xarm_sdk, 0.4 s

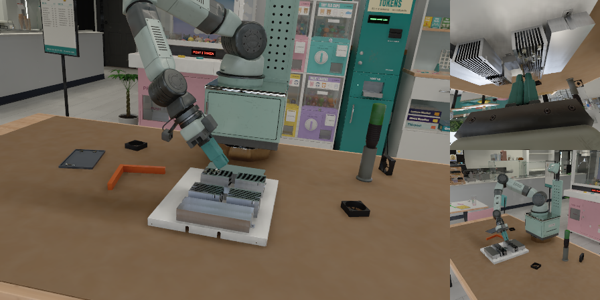R 371 -6 98, 1 65 -76, -100 2 0, 6. Camera 1210 152 428, -93 -17 -33, -20 98 7
arm.set_servo_cartesian([370.6, -6.2, 97.9, 179.7, 40.3, -91.1])
arm.set_gripper_position(55)

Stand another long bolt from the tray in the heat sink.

arm.set_servo_cartesian([370.5, -6.2, 95.4, 179.6, 40.3, -91.2])
arm.set_gripper_position(30)
